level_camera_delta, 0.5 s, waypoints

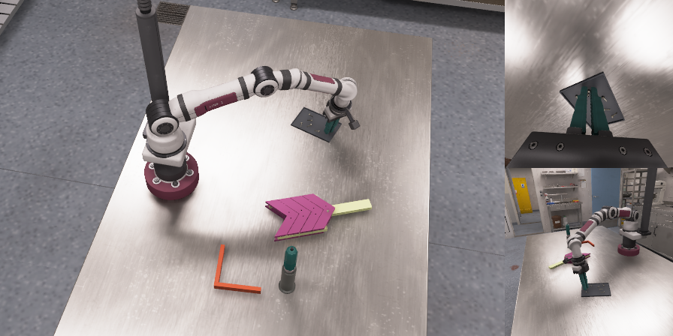R 277 1498 1284, -9 98 18, -89 0 -45, 6. Camera 1514, 1 80 60, 100 -1 0

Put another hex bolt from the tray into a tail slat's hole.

R472456365439505477494
